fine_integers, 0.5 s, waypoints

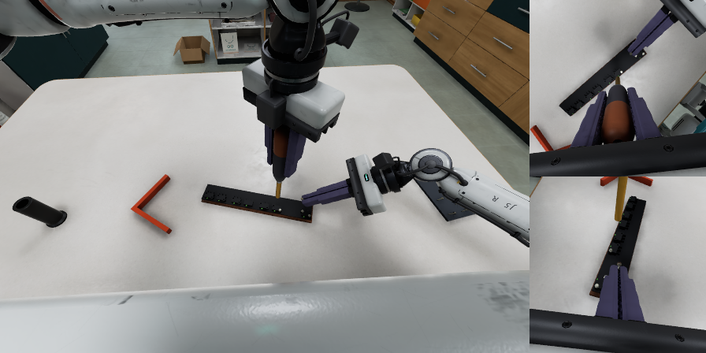R 375 -128 53, 7 79 -61, 100 -9 0, 2. L 371 -47 222, 0 0 -100, -72 -69 0, 32. Base. Camera 141 -3 522, 56 -3 -83, -5 -100 0
37474,-12822,5339,-17599,-16104,-8568,168,37101,-4711,22189,28842,-12356,57,3187,0,0,0

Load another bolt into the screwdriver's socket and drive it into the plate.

37512,-7699,7105,-14139,-12880,-11777,0,37717,-3977,23933,31320,-2953,19,2210,-1,-9,1
